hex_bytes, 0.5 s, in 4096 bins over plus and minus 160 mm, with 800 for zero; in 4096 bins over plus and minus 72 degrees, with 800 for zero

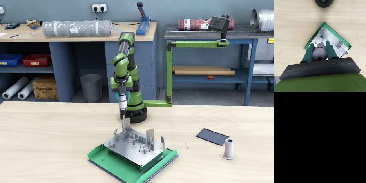R -93 615 1231, -3 95 31, 99 -1 12, 38. Camera 907, -2 42 91, 100 4 0

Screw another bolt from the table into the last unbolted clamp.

7A4793A058027FE7F1B2D
